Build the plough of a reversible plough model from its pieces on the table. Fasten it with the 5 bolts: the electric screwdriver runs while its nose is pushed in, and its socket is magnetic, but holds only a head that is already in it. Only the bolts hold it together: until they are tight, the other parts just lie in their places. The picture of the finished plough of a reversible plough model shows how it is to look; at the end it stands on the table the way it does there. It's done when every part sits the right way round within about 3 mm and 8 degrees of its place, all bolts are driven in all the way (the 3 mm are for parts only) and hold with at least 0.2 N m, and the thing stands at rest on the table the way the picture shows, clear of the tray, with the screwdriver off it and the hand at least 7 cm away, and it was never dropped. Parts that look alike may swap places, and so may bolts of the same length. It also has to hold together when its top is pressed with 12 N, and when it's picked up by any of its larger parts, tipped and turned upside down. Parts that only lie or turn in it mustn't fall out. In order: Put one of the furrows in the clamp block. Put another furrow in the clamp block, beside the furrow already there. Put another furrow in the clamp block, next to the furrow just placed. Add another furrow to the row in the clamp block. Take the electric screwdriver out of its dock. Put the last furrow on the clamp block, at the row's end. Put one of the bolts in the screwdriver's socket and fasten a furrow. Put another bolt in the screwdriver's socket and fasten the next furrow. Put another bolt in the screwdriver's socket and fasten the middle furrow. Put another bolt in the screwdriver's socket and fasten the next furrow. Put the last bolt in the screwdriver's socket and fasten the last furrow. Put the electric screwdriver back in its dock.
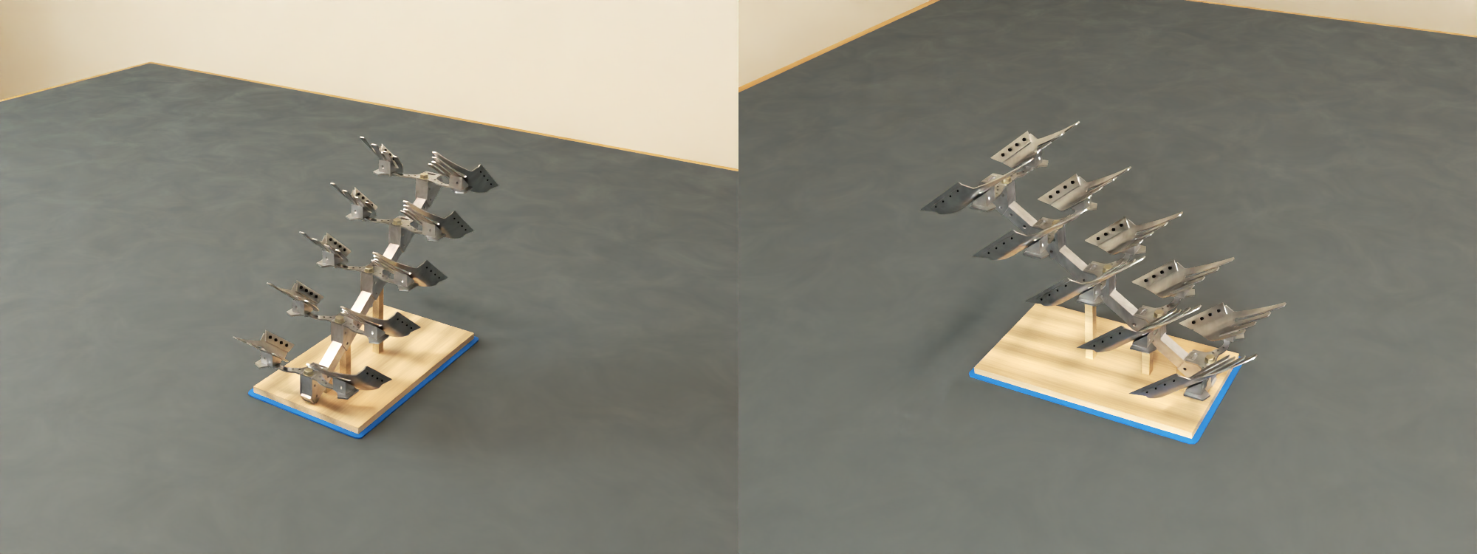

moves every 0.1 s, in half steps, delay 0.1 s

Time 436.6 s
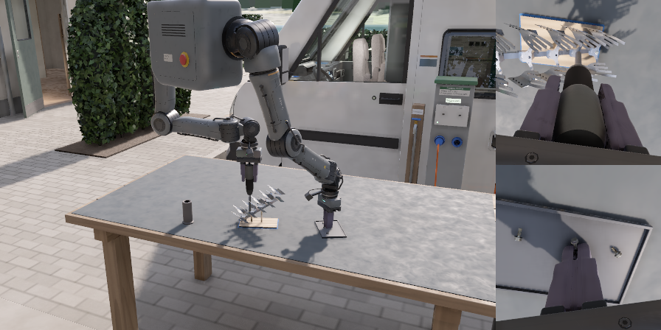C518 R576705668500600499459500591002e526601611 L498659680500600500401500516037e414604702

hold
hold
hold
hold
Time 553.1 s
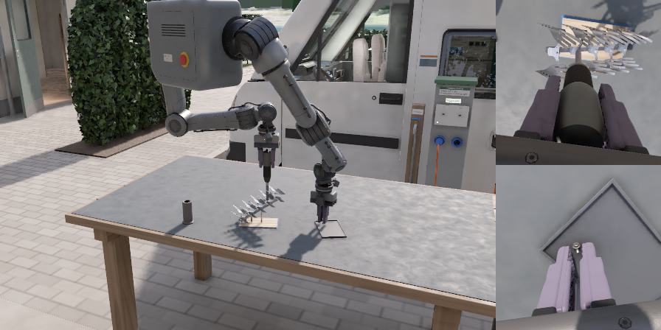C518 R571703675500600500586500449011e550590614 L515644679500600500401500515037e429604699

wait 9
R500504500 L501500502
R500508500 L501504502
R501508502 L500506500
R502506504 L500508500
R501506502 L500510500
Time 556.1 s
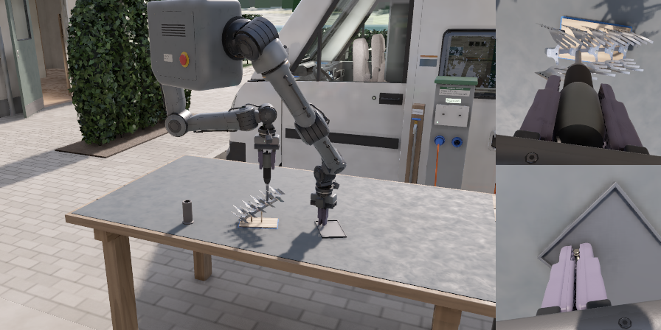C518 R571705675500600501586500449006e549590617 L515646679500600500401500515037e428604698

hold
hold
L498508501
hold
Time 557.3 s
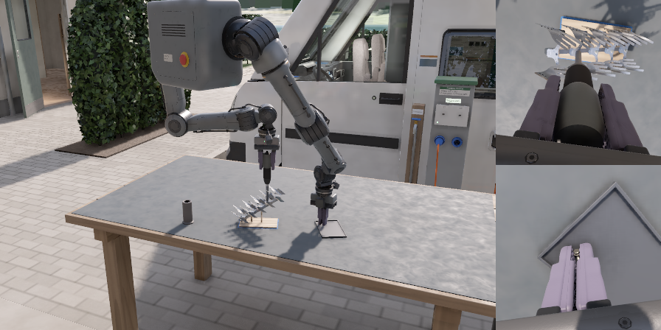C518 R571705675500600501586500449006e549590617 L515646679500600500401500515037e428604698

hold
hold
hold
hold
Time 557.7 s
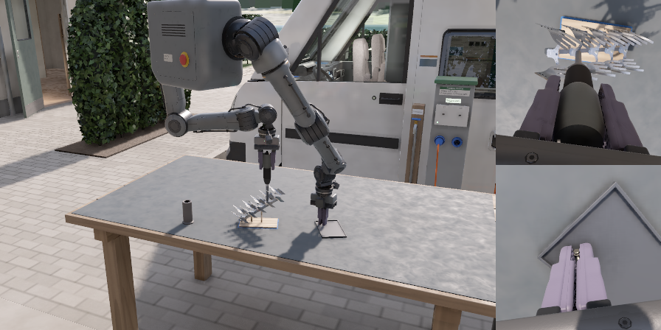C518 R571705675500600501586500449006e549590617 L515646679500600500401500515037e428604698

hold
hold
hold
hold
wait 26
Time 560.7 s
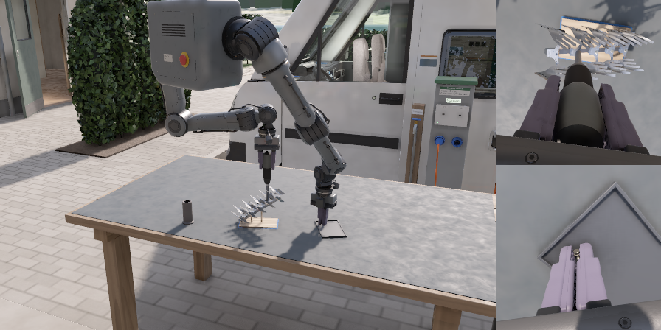C518 R571705675500600501586500449006e549590617 L515646679500600500401500515037e428604698

hold
hold
hold
hold
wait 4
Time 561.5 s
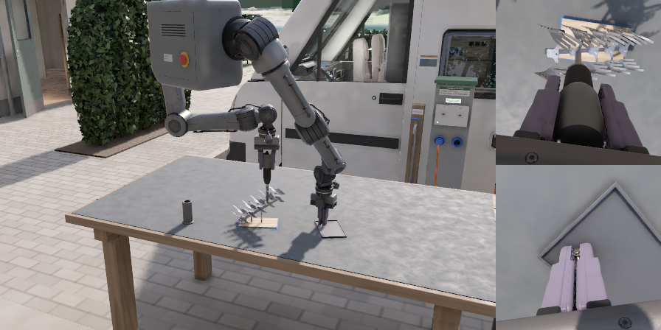C518 R571705675500600501586500449006e549590617 L515646679500600500401500515037e428604698

hold
hold
hold
hold
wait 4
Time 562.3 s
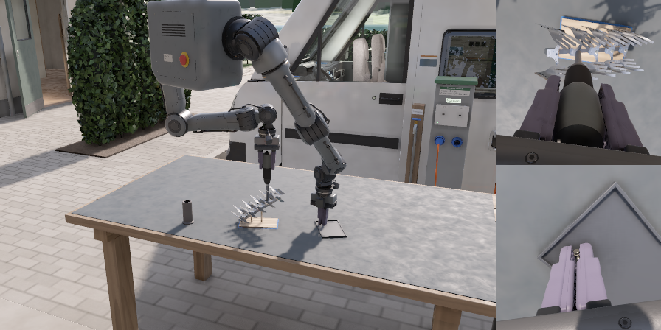C518 R571705675500600501586500449006e549590617 L515646679500600500401500515037e428604698

hold
hold
hold
hold
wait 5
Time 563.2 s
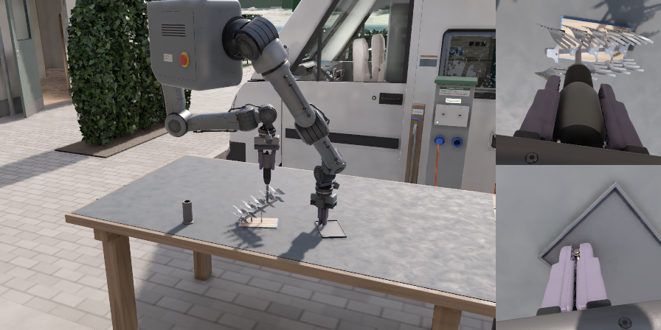C518 R571705675500600501586500449006e549590617 L515646679500600500401500515037e428604698

hold
hold
hold
hold
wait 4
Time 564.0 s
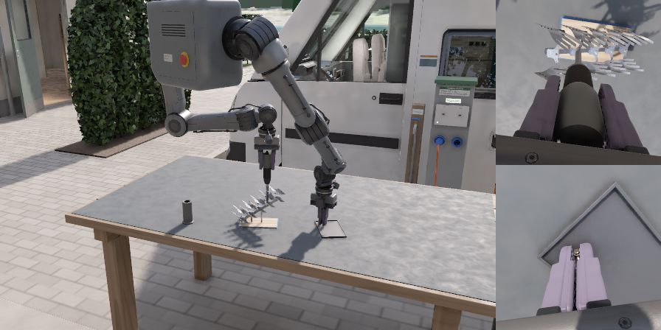C518 R571705675500600501586500449006e549590617 L515646679500600500401500515037e428604698

hold
hold
hold
hold
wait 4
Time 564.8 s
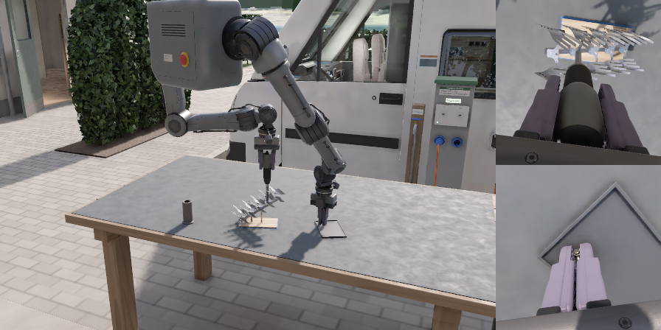C518 R571705675500600501586500449006e549590617 L515646679500600500401500515037e428604698

hold
hold
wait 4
R499500498 L500506500500498500500
R499494498500502500500 L500502500500492500500
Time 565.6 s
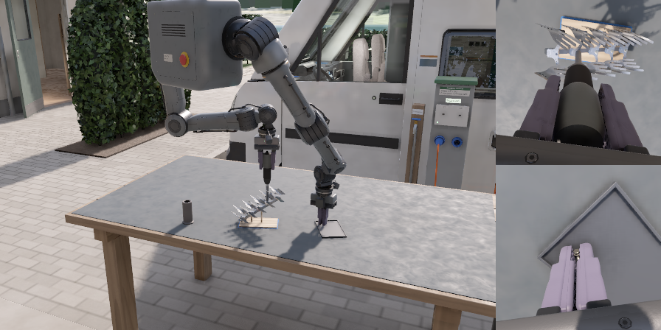C518 R571705675500600501586500449006e549590617 L515646679500600500401500515037e428604698

R502490499500510500500 L500494500502490499500
R504488500500522500500e492506486 L500486500
R505490502500538500500 L500474500
R509492500500556500500 L500456500
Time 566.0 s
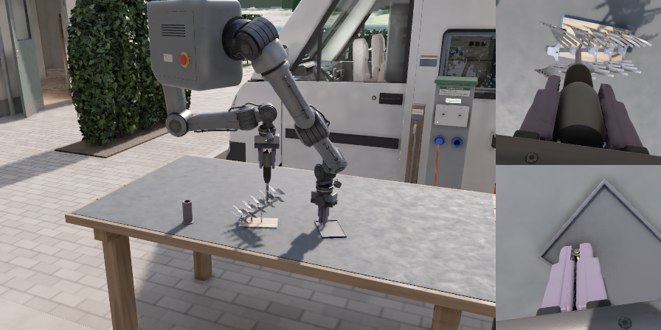C518 R572703675500600501579501439006e549591614 L515644679500600500400500510037e429604699

R512496501500564500500 L496456502
R511502499499562498500 L490464503499500498500
R508508498499550498500 L480474509499496494500
R506512499500532500500 L468482517499494489500e451500515
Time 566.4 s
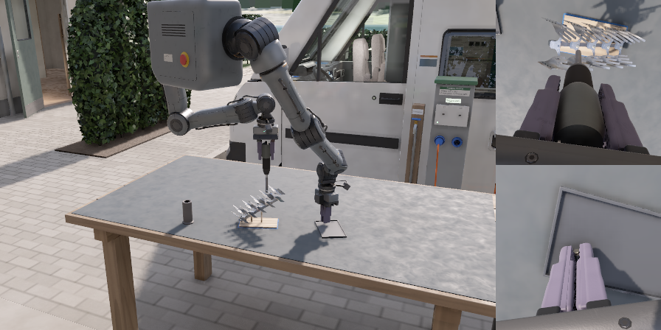C518 R574703675501600500541500409006e545593614 L513635680503600500400503509037e428604703

R503512501500518500500 L460488531499490485500
R500510500 L456490544499486480500
R500506500500500500514 L457500559500482482500
R500502500500500500509 L463514572500480487500
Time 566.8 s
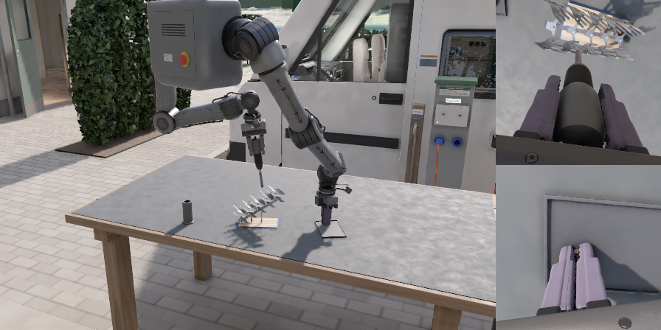C518 R574705675500600500533500406006e545593615 L503634689516599500401516498037e410602707

L480530581501478493500
L497546583500476500500
R503500501 L508556579498478510500
R503500501 L512564573498480517500
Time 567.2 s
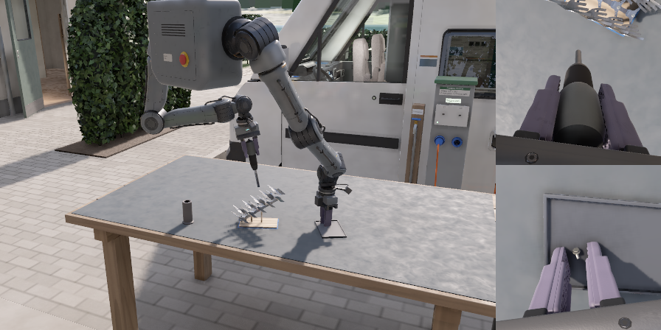C518 R574705675500600500533500406016e544593615 L501642705517598502403517483037e403602701

L518560563497482520500
L521550548498486517500
L518536534499492514500
L510522519498496510500
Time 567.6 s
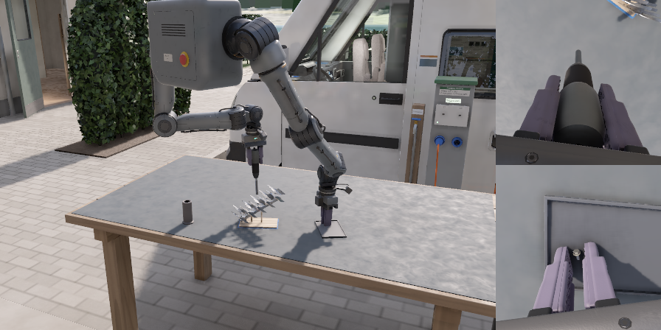C518 R575705675500600500533500406015e545593615 L505655718502600501404502471037e417604698

L505510509498498505500
L502502504
hold
hold
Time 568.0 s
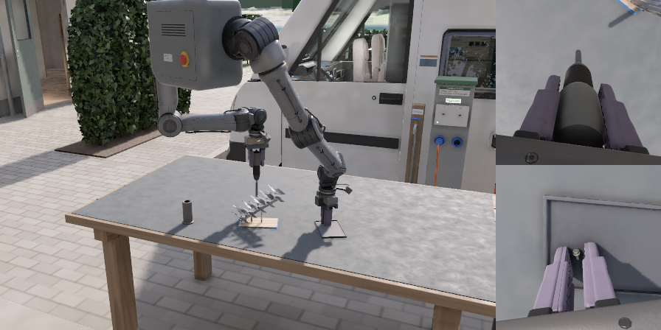C518 R574705675500600500533500406015e545593616 L505657719500600500405500470037e419604698

hold
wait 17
R500494500
R498486501500500500496
R497484499
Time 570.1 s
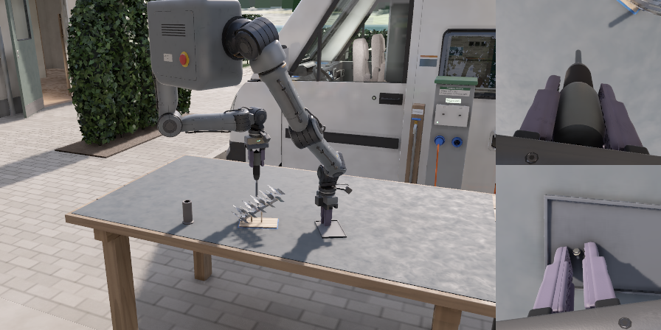C518 R574704675500600500533500406015e545593614 L505657719500600500405500470037e419604698

R496486500
R493492499500500500506
R493498499500500500514
R494500497
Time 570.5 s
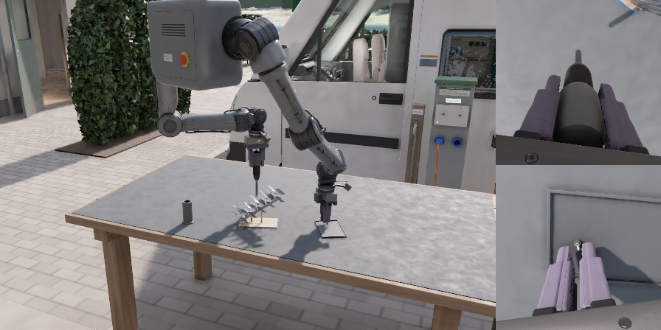C518 R573702675501600500533500406011e544594612 L505657719500600500405500470037e419604698

R494502497
R495504498
R496504500501500502494
hold
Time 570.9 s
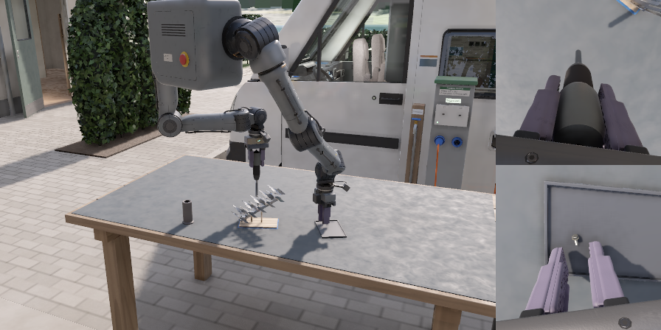C518 R572702674501600500533500406025e544594611 L505657719500600500405500470037e419604698

hold
hold
hold
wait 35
R502504499
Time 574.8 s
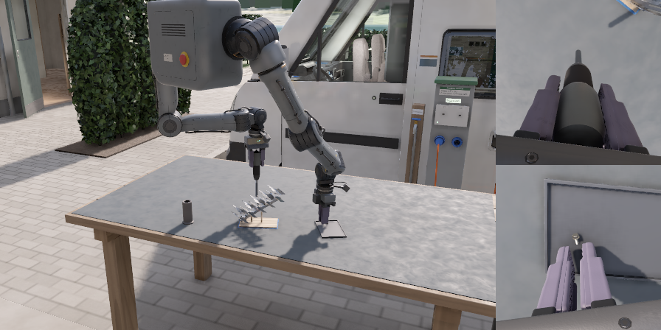C518 R572702674500600501533501406011e544594611 L505657719500600500405500470037e419604698

R502508499499502498500
R500510500501504497500
R499510503
R500508500
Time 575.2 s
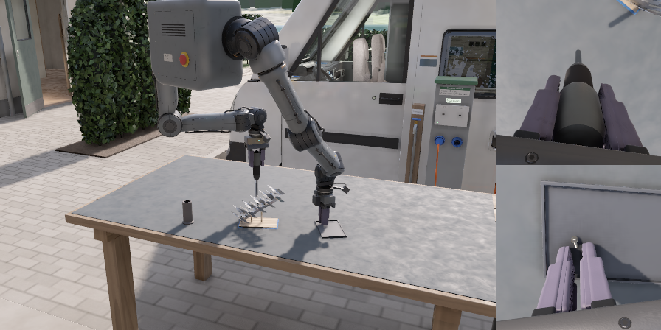C518 R572704674501600501531500405011e543594612 L505657719500600500405500470037e419604698

R501506502
R500506500
R501504502
hold
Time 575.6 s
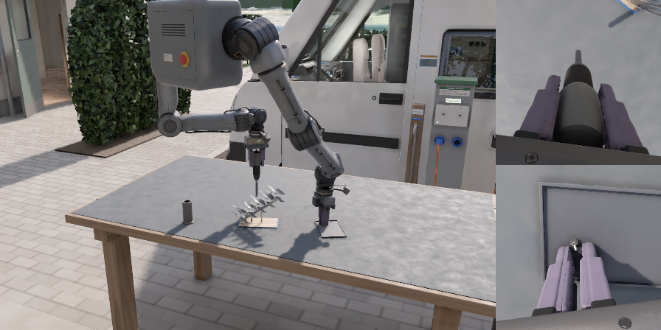C518 R572705674501600501531500405011e543594613 L505657719500600500405500470037e419604698

R501506502500500500500
R501506502500500500489
hold
hold
hold
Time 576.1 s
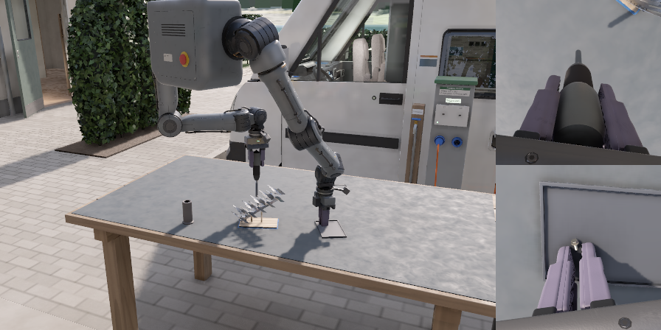C518 R572705674500600500532500405010e543594613 L505657719500600500405500470037e419604698

hold
hold
hold
hold
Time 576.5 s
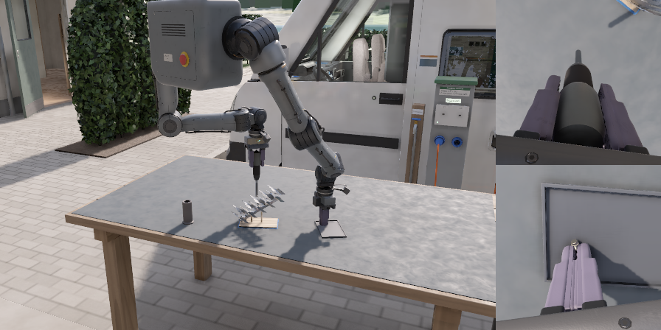C518 R572705674500600501532500405002e544594614 L505657719500600500405500470037e419604698

hold
hold
hold
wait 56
R499498498 L501498497501500497500
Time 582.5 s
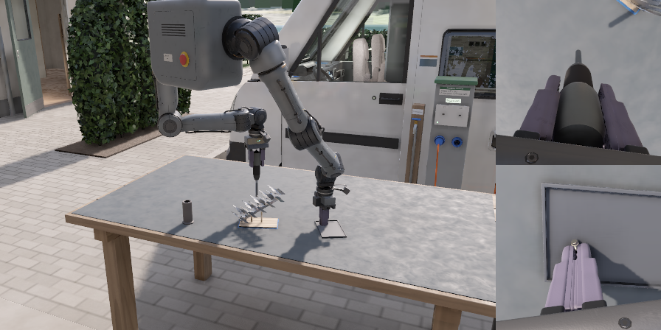C518 R572705674500600501532500405002e544594614 L505657719500600500405500470037e419604698

R497488499 L503496494502502495500
R502476499500504500500e494506480 L507494487502504492500
R507472501500512500500 L512490484504506486500
R511472503499524503500 L514486479506508481500
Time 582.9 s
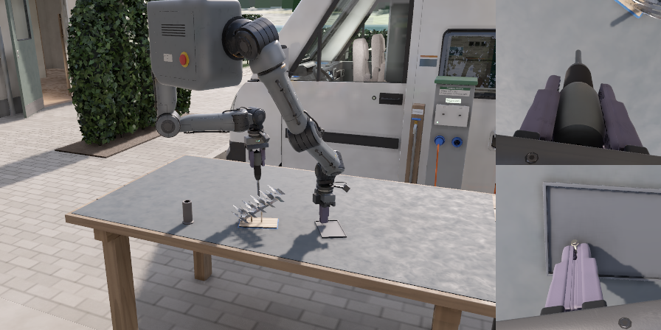C518 R572702674501600501529500404002e543595611 L507656717505600501404505472037e418604697

R513474507500536504500 L514484472506512477500
R518472508500548504500 L516480466506514472500
R523470506499560507500 L516476466506512469500
R527466508499570507500 L516474466508512468500
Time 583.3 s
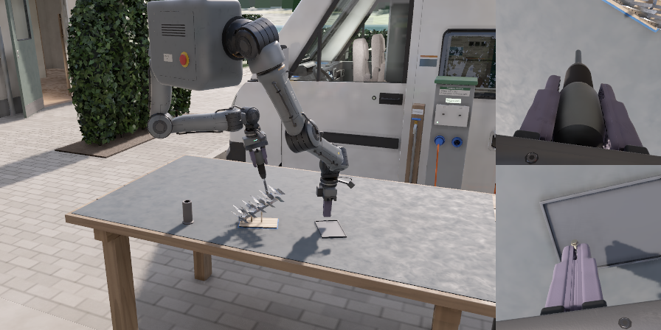C518 R576695676498600501498501400002e541596610 L510652711524597505405525482037e411604690

R530464513498574508500 L518474466509514470500
R532462513496574509500 L516474466507514471500
R531462515495572507500e483502532 L519472467506512469500
R528464514493572508500 L518472466506512469500
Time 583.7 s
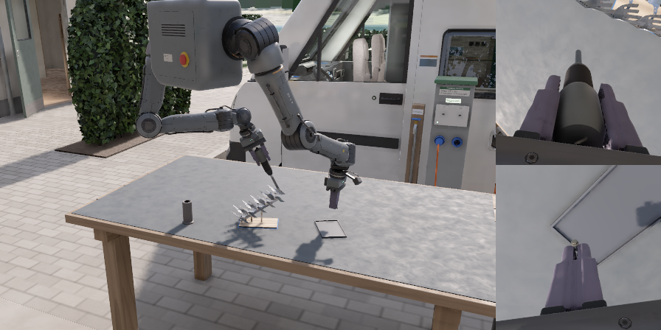C518 R583686678491600502439496421002e538596617 L514646702549587507413549494037e401599672

R526466515494574510500 L515474469508512468500
R530466518491574509500 L520476469507512467500
R530466518490572510500 L521478466506512469500
R528466519490572510500 L521482468507512471500
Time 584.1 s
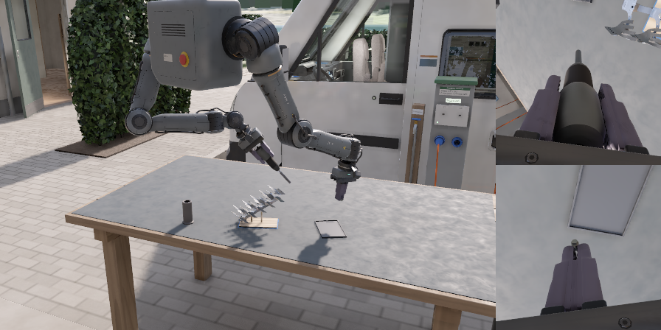C518 R589679682485599503407486467002e537595625 L518641695569573506427568505037e394595665

R526466520487572509500 L522488473506510472500
R519470524485572510500 L521494480504508478500
R510472527485572510500 L522498486505506484500
R497478529485572510500 L522504490503504489500
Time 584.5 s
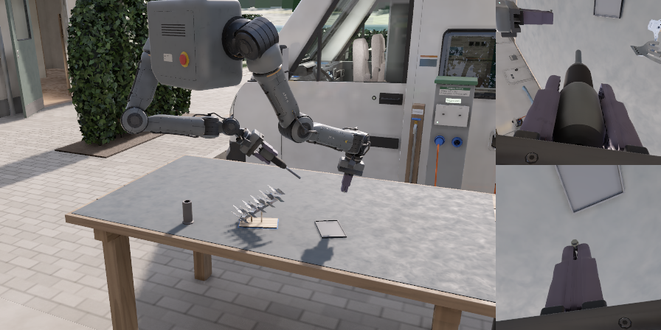C518 R593672687478598503405478523002e538592632 L523640690580560504440579513037e392594666

R486484525482570509500 L520508496501502493500
R472492520481570510500 L517506498
R460496515478570510500 L511504499
R452500508478570510500 L504502498
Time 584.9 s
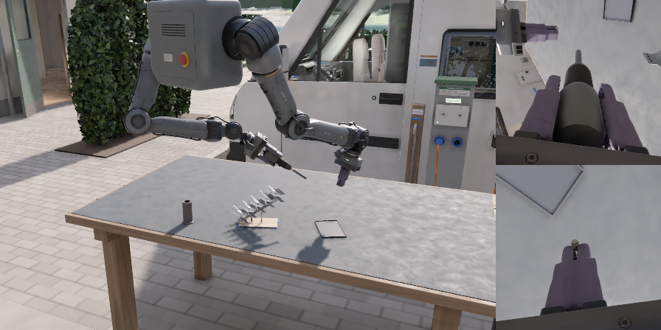C518 R589669691473596502429478567002e535591636 L527641690582557504443581513037e394595667

R453500505475568509500
R451498501472566508500
R451496501470566507500
R452498499466564505500
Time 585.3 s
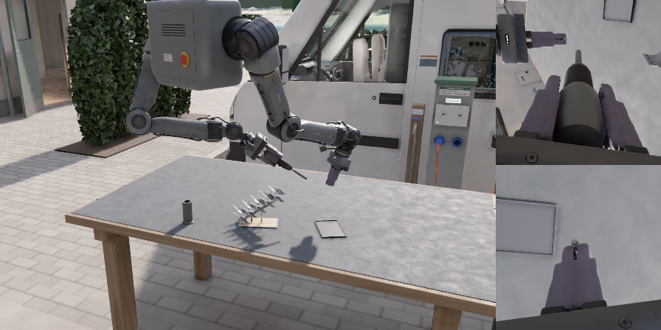C518 R576669692467594498480495598002e527594637 L527642690582557504443581513037e395596667

R454498495463558499500
R459496495465548498500
R465496494470538498500
R477494494476526497500
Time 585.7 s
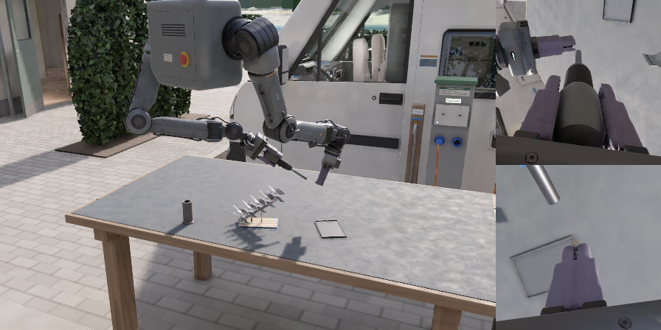C518 R568668691465593488515518597002e525594637 L527642690582557504443581513037e395596667

R485496497485516497500
R493498499493508499500
hold
hold
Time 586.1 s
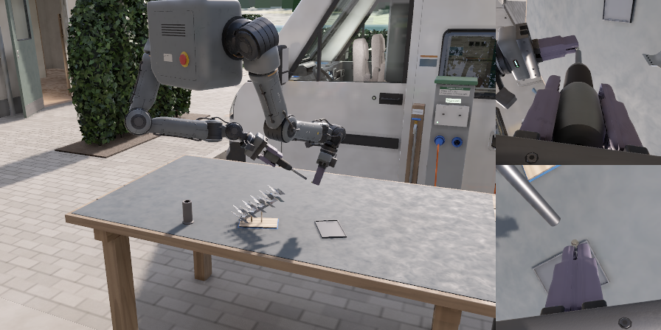C518 R565667690465592483526527593002e525594637 L527642690582557504443581513037e395596667

hold
hold
hold
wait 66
L504498500
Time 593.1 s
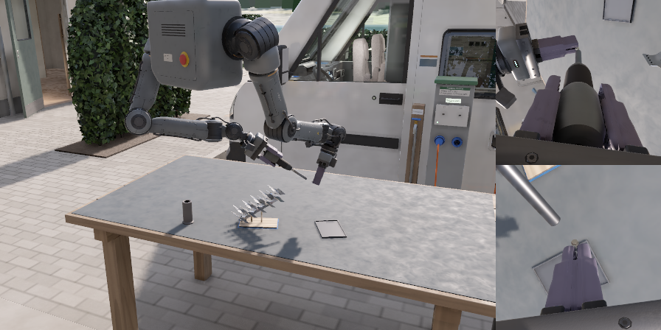C518 R565667690465592483526527593002e525594637 L527642690582557504443581513037e395596667

L508500498
R500500500 L511502499
L512506501
L513506502
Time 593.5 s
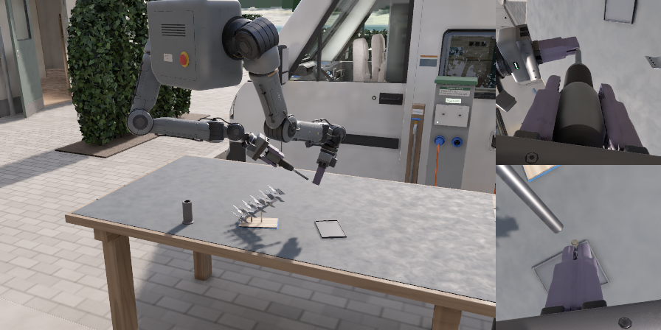C518 R565667690465592483526527593002e525594637 L528642689582557504443581513037e396596667

L513506502
L513506502
L510506502
R500498500 L507504501
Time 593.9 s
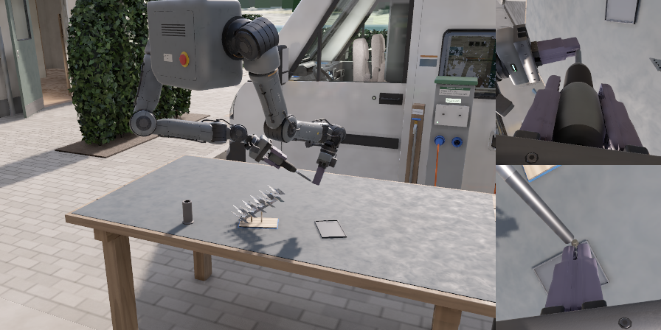C518 R565667690465592483526527593002e525594637 L531644690582557504443581513037e400597667

L504502500
L504500500
L504500500
hold
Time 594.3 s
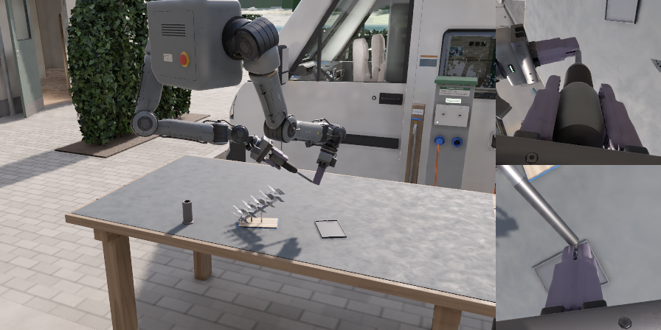C518 R565667690466592483526527593002e525594637 L532645690582557504443581513037e401598667

L503500501
L502500504
hold
L502500504
L502500504
